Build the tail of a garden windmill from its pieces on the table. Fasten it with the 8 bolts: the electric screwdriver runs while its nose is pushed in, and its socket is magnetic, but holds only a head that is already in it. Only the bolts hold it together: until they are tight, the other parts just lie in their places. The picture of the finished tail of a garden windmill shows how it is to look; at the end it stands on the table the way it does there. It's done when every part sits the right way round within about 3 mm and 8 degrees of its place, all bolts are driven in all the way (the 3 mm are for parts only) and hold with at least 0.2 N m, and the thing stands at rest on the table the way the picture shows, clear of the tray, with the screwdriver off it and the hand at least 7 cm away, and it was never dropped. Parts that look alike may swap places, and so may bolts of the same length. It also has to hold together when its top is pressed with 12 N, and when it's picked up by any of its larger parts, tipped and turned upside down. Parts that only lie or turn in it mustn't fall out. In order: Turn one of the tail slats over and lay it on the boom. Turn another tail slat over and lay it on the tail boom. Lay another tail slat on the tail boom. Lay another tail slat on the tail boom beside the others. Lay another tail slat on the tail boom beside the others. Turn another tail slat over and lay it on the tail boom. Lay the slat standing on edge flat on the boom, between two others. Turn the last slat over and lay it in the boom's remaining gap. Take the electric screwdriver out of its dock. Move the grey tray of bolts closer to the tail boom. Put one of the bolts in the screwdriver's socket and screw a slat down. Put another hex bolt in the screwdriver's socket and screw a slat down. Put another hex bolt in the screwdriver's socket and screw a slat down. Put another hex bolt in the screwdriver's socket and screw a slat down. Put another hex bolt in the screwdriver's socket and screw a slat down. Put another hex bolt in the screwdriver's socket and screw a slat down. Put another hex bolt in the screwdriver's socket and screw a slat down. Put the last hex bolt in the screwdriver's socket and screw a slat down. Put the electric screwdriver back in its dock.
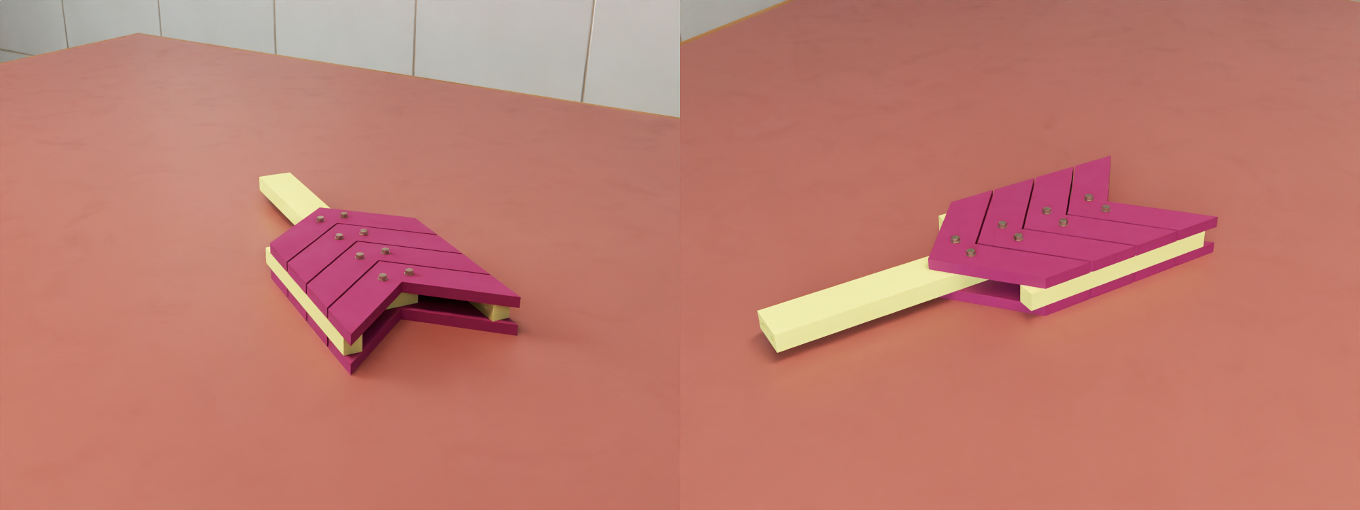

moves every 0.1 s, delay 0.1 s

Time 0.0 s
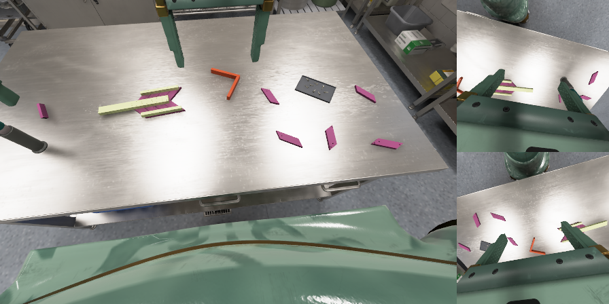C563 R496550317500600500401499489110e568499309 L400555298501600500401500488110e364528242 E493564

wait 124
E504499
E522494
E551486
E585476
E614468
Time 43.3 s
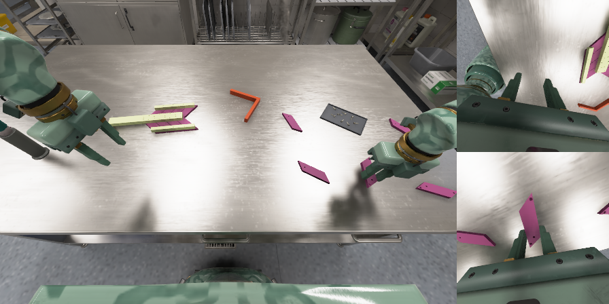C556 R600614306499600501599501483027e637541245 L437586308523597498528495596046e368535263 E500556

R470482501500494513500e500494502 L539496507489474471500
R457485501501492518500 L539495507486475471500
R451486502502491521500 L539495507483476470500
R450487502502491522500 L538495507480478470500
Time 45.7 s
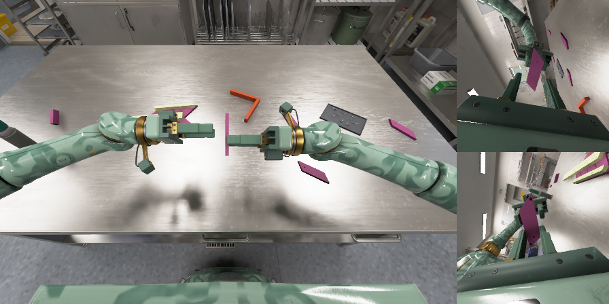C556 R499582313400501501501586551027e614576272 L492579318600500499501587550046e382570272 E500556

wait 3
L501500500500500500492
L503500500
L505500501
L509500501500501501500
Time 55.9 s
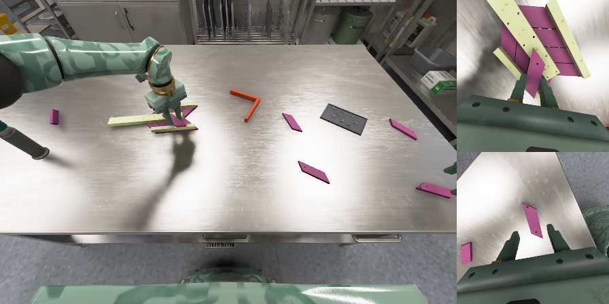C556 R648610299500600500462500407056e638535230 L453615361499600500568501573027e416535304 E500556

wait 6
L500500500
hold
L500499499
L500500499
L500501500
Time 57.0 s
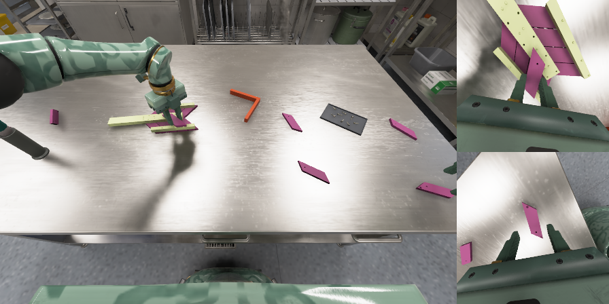C556 R648610299500600500462500407056e638535230 L454615360498600500568501573027e416535304 E500556

hold
hold
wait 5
L500501499501500500515
L500501499501500500507
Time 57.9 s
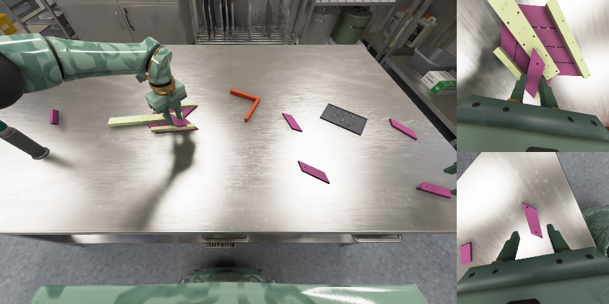C556 R648610299500600500462500407056e638535230 L454615361499600500568501573027e416535304 E500556

L499501500500500500500
hold
hold
hold
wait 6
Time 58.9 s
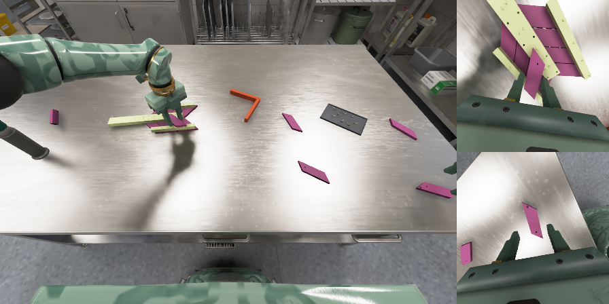C556 R648610299500600500462500407056e638535230 L453615361499600500568500573034e415535304 E500556

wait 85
L500500499500500500466
hold
hold
hold
hold
L500499500
hold
hold
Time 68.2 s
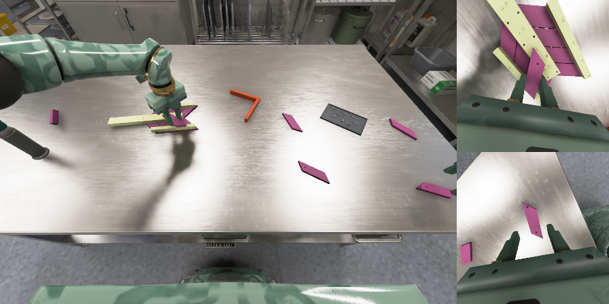C556 R648610299500600500462500407056e638535230 L454615361499600500568501573027e415535304 E500556

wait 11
L500497500
L500494500
L502492500
L507492500
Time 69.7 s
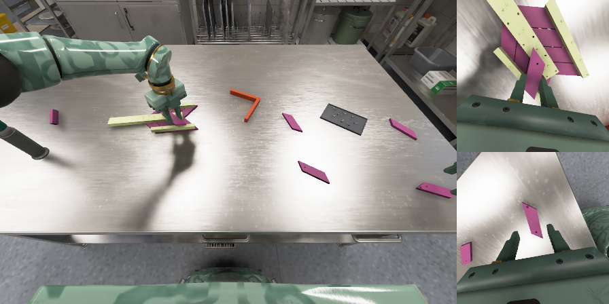C556 R648610299500600500462500407056e638535230 L454614361499600501568500573027e415535304 E500556

L514494501501500501500
L519496502
L519497502501500501500
L514499501
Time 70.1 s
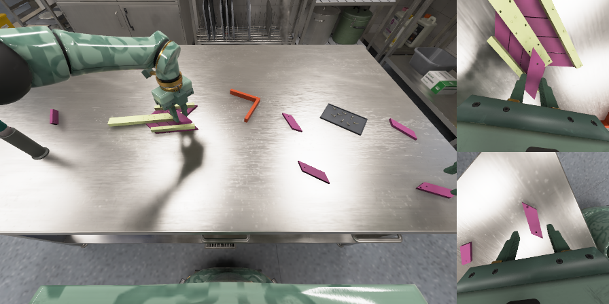C556 R648610299500600500462500407056e638535230 L460611361498600501568501573027e419533305 E500556

L508500500
L503500500
hold
hold
hold
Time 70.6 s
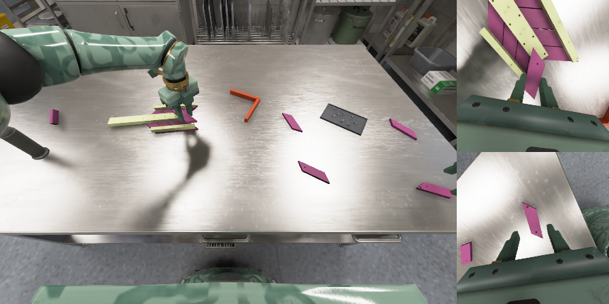C556 R648610299500600500462500407056e638535230 L463612362497600502568501573027e423534306 E500556

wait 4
L499501500
L498503500501500499500
L499504499
L499504499
L500503500
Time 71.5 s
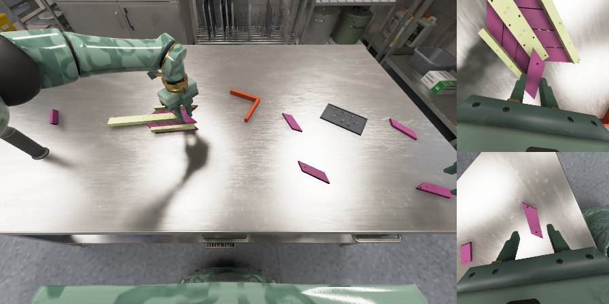C556 R648610299500600500462500407056e638535230 L463613362498600503568499573027e422535306 E500556

L500503500
L500504500
L500504500
hold
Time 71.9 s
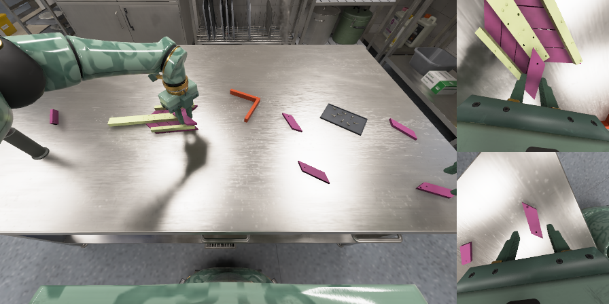C556 R648610299500600500462500407056e638535230 L463615362498600502568499573027e422536306 E500556

hold
hold
hold
hold
hold
hold
L500500499
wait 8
L500500499500501500515
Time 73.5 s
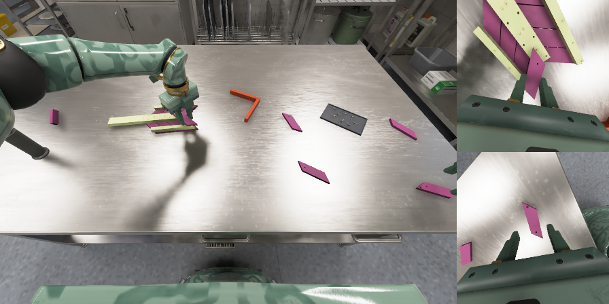C556 R648610299500600500462500407056e638535230 L463615362498600503568499573027e422536306 E500556

L500500499500501500507
L500499499500500500500
L500499500
hold
hold
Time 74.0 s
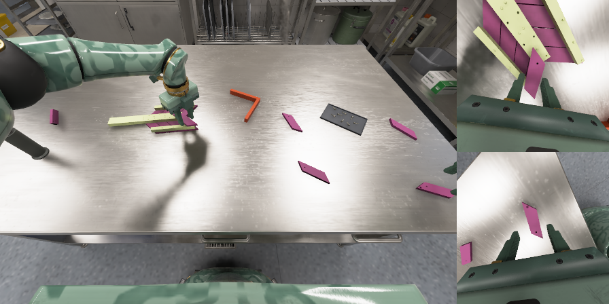C556 R648610299500600500462500407056e638535230 L463615362498600503568499573034e422536306 E500556

hold
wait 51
R499500499500500500484
R498502500 L499497499
R497506500500499500500 L499494499
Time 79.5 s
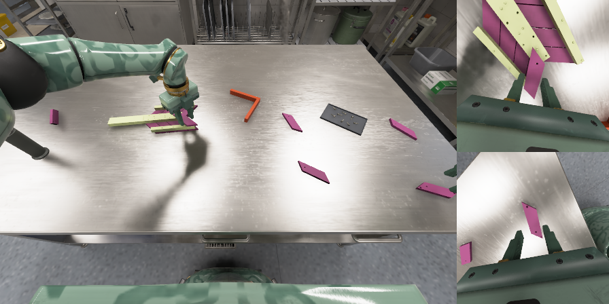C556 R648610299500600500462500407040e638535230 L463615362498600502568499573034e422536306 E500556

R495511501 L500490499
R494515501 L501487499
R494516501500499499500 L501486500
R495515501 L500487500
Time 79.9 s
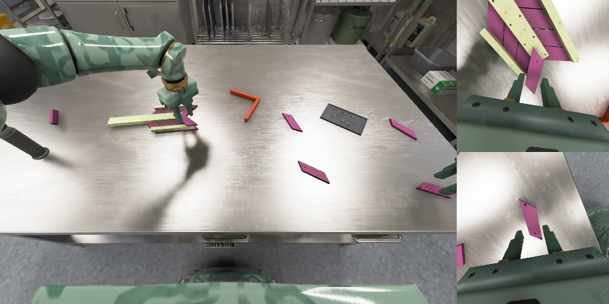C556 R646616299500600499463500407040e638536231 L463611361498600503568499573034e422534306 E500556

R496512501 L500490499
R497510500 L500493499
R498506499
R499502499
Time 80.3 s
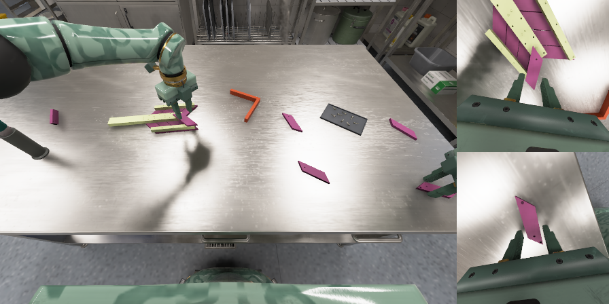C556 R644621300501600499464500407040e638538233 L463607361498600503568499573034e421531306 E500556

hold
R500500500
R500500500500500500460
hold
hold
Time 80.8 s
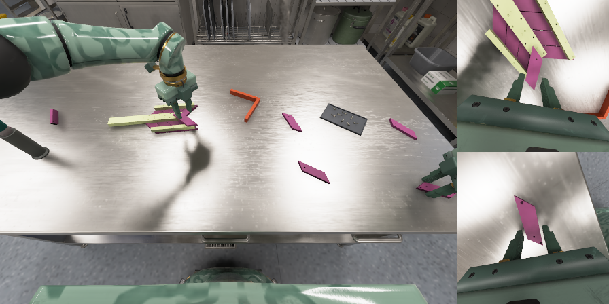C556 R644622300501600499464500407027e638538233 L463607361498600502568499573034e421531306 E500556

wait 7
R500498499
R500495499
R500490500
R500483500
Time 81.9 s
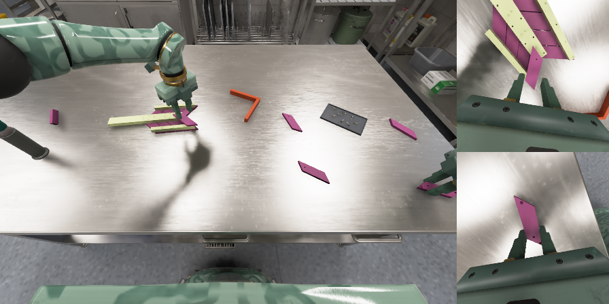C556 R644620300501600499464500407027e638538233 L463607361498600502568499573034e421531306 E500556

R500478499
R500477499
R500478499
R499483499
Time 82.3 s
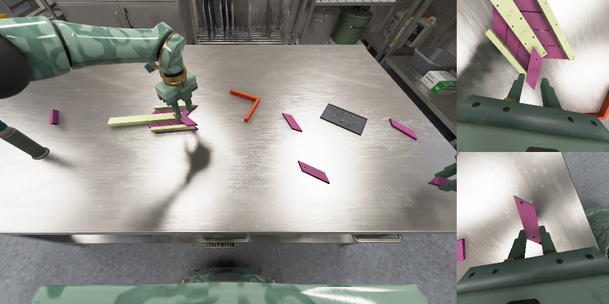C556 R644611300501600500464500407027e638536231 L463607362498600502568499573034e421531306 E500556

R499490500
R500495500
hold
hold
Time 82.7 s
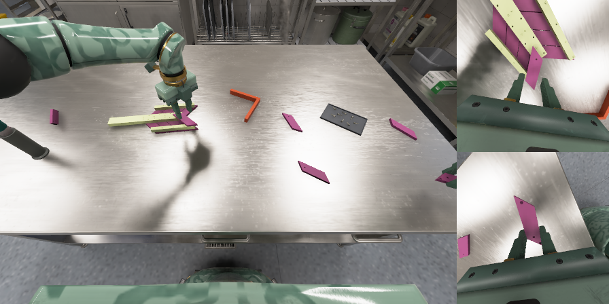C556 R644607300501600499464500407027e638534230 L463607361498600502568499573034e421531306 E500556

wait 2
B501497495
B505490482
B509482466
B513475453
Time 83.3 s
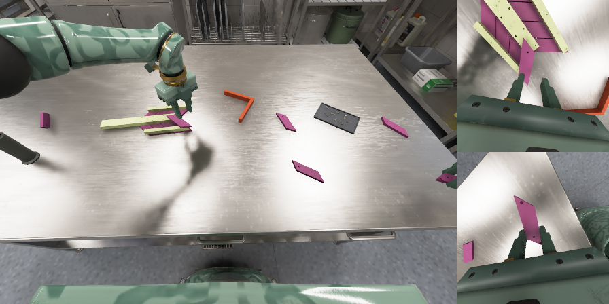C556 R644607300501600500464500407027e638534231 L463607362499600503568499573034e420531304 E500556

B516468442
B516465436
B516465436
B516467440
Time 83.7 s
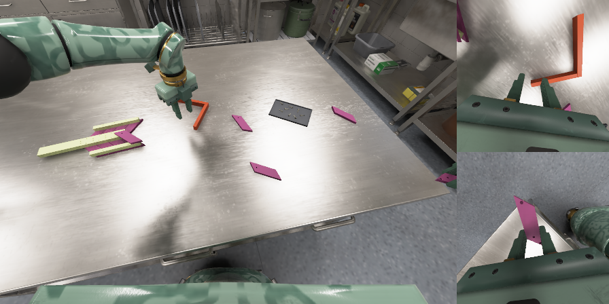C556 R644607299500600499464500407027e635534232 L463607361498600502568500573034e417531302 E500556

B514471448
B510479463
B506488478
hold
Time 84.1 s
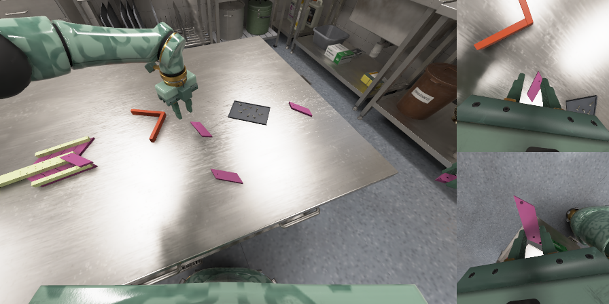C556 R644608299500600499464500407027e637534230 L463607361498600502568500573034e419531304 E500556

hold
hold
hold
hold
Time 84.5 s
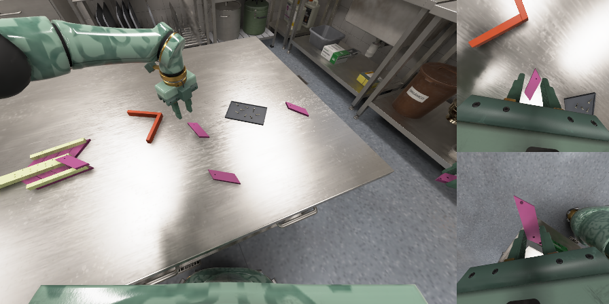C556 R644607300501600499464500407027e638534230 L463607361498600502568500573034e421531306 E500556

hold
hold
hold
hold
hold
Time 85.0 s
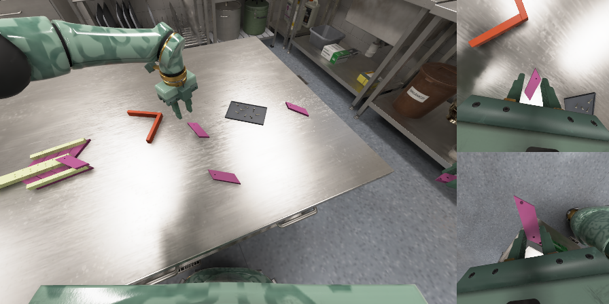C556 R644607300501600499464500407027e638534230 L463607361498600502568499573034e421531306 E500556

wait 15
L500499499500500500512
R495499500500501501500 L501498496500502497500
R489497500500501503500 L503496491501505494500
R478494501500502507500 L506493485501510489500
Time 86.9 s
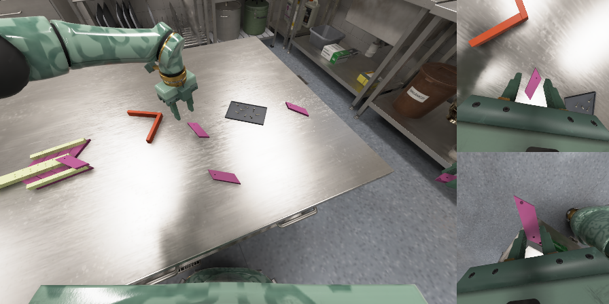C556 R643607300500600499463499407027e638534230 L463607361500600502569498572046e420531305 E500556

R467491501500505510500 L509489478502515483500
R458490502499506513500 L513485470504520477500
R453489502499506514500 L515481463506523472500
R450489502499506515500 L516479460509523471500
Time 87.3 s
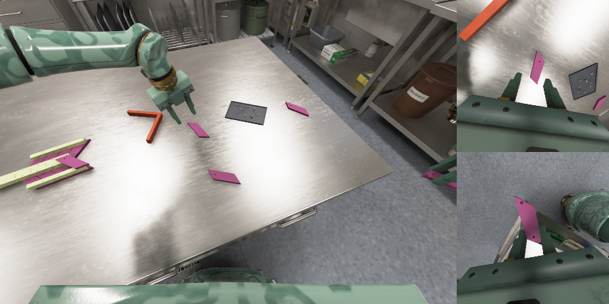C556 R630604300486599499458494409027e638534230 L468603352524597504580478555046e404532300 E500556

R447488502498506517500 L516479460511522471500
R447488502498506517500 L516479460513521471500
R448488502497506517500 L517478460516520470500
R449487502497506517500 L516476460519518469500
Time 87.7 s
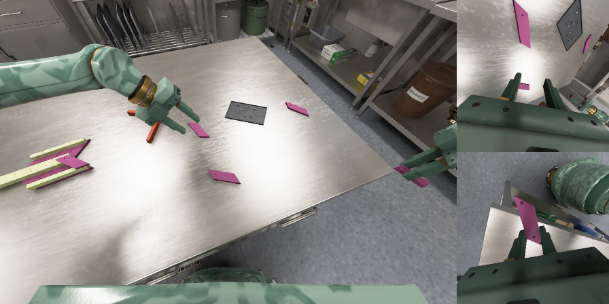C556 R607599302464593499453481414027e638535231 L475594334564577503575437520046e385542286 E500556

R448486503497506517500 L515475460521517469500
R448486502497506517500 L513476462521514470500
R448487502496506517500 L513478463521511471500
R449487502496505516500 L513479465521507473500
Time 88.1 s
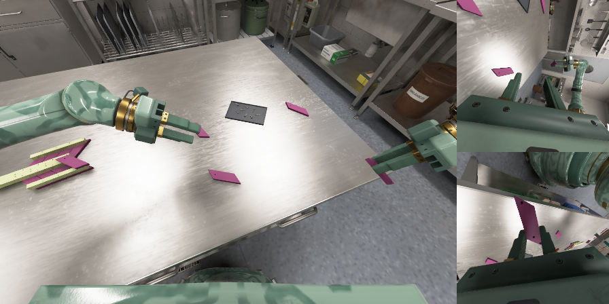C556 R585594303442581499452465420027e638538235 L481583317591540501540410481046e375554271 E500556

R452487502496505516500 L514480469519505475500
R452487502495505516500 L514484476514503481500
R450487502495505516500 L515490484509501487500
R448486503495504516500 L513495491504501493500
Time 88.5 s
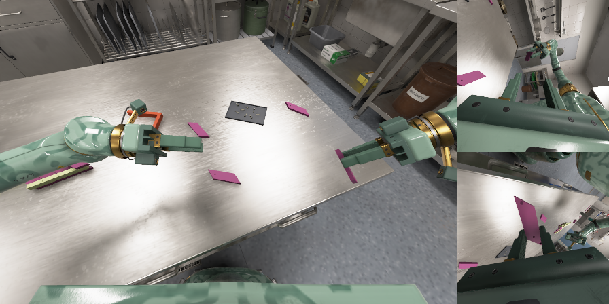C556 R563588304424565499456448426027e638542240 L487575304600506500506411454046e374567262 E500556

R447486504495504517500e494515523 L510498497
R448486505494504517500 L506499499
R450485504494504517500
R451485502494503517500
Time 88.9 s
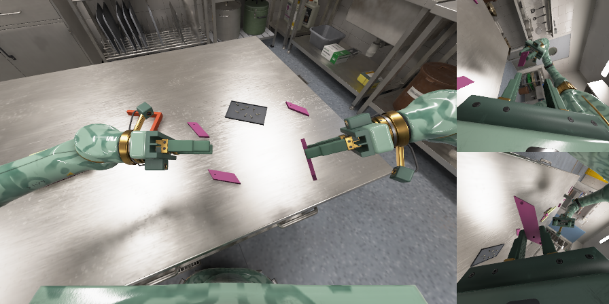C556 R540582305411545499467433434027e635549250 L491573301600500499500413451046e376571262 E500556

R451486502494503516500
R453487503494503516500 L500500500
R456487503494502515500
R458487503494502514500
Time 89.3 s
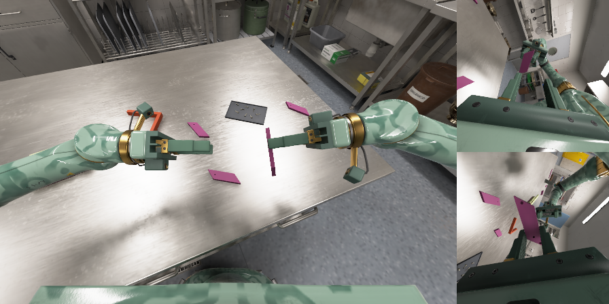C556 R519576306403522499482420442027e628559261 L492573301600500499500413451046e376571262 E500556

R461489502495501513500
R470491500496501511500
R480493500497501507500
R490495500499501504500 L500499499501500500500
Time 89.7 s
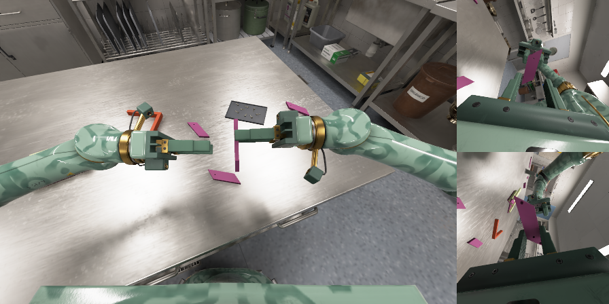C556 R502571307400503499498414449027e619570269 L492573301600500499500413451046e376571262 E500556

R496498500
hold
hold
hold
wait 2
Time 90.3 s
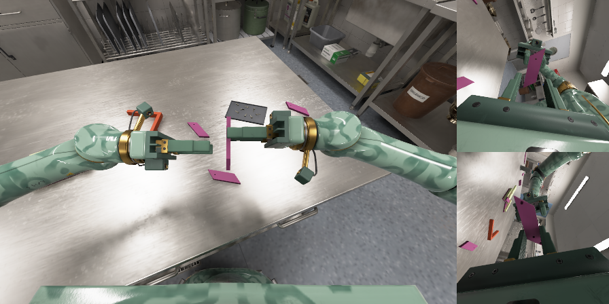C556 R499570308400500500500413450027e617572271 L492573301600500499500413450046e376571262 E500556

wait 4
L501500500500500500492
L503500500
L506500500
L509500499
L511500499
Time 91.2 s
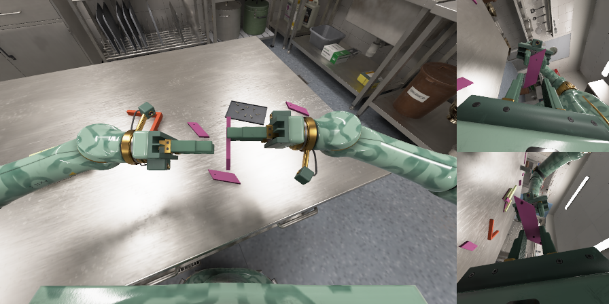C556 R499570308400500500500413450027e617572271 L493573302600500499500413450038e377572263 E500556

L512500500501500501500
L512499500
L510499500
L507499500
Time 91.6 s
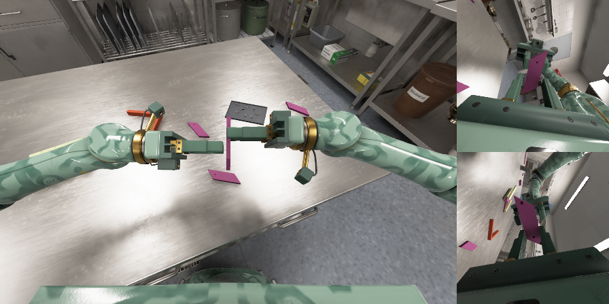C556 R499570308400500500500413450027e617572271 L498573302600501499500414450038e380572267 E500556

L504500500
hold
hold
L500499500500500500462
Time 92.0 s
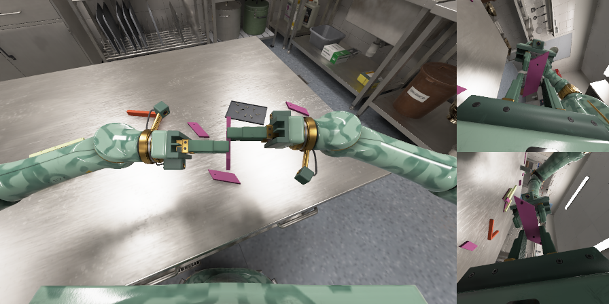C556 R499570308400500500500413450027e617572271 L500573302600501499500414449038e381573269 E500556

hold
hold
hold
hold
hold
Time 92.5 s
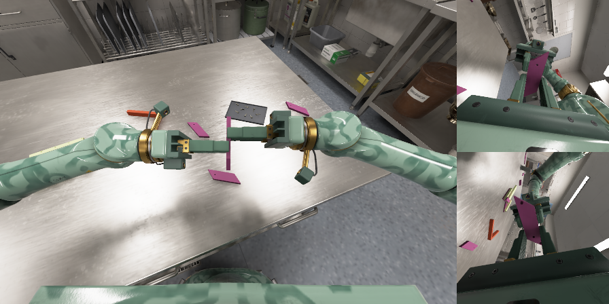C556 R499570308400500500500413450027e617572271 L500573302600501499500414450027e381573269 E500556

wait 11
R500500499500500500515
hold
hold
hold
R501499500 L500500499
R503499500
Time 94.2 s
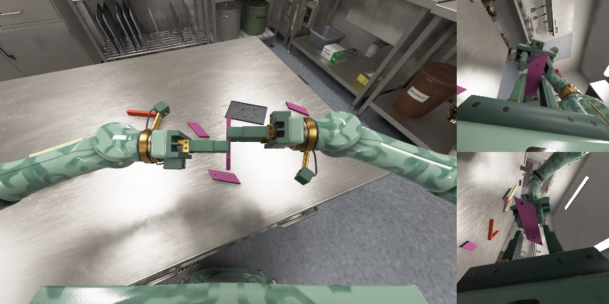C556 R499570308400500500500413450042e617572271 L500573302600501499500414450027e381573269 E500556

R507499500 L498500499
R512499499 L494500499498500501500
R518499499 L488501500495500502500
R527499500 L478503501489499505500
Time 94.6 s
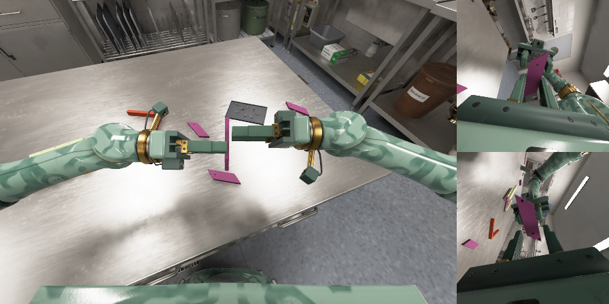C556 R502570308400500500500413450042e619572268 L499573302600502499501413451027e380572268 E500556

R532500501 L469506503481498509500e480469488
R531500501 L461509505472497513500
R527500501 L454512508466495515500
R519500500 L452513509464492516500
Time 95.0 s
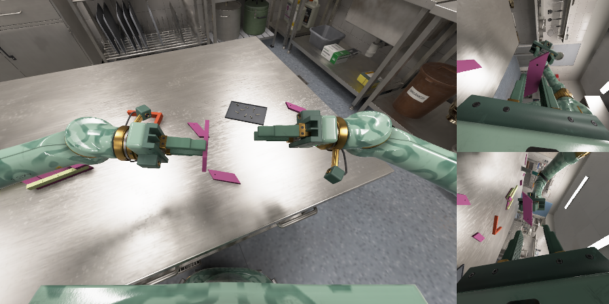C556 R515570308400500501500413450042e625569260 L486577304599515500514404477027e372561263 E500556

R512499499 L452512510463490517500
R506499499 L453511509466488517500
L453511509467486516500
L452513509467483516500
